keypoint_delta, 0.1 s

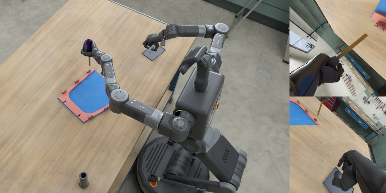R 219 1532 1500, -2 100 -2, -93 -2 36, 6, tips 17 32 107, 18 63 108, 6 44 74, -10 40 66, -21 39 60. L -217 1436 1366, -98 9 18, -19 -15 -97, 0, tips 36 -63 103, 20 -35 71, 6 -34 70, -9 -30 67, -21 -29 65. Base. Camera 1631, 10 80 59, 99 -12 0

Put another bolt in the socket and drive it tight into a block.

R512513515484501490491500503t500499498i501493497m500500497r500500497l500500498 L500499500501501500501500500t499498499i501492485m500490488r499489486l500490481 B500500500
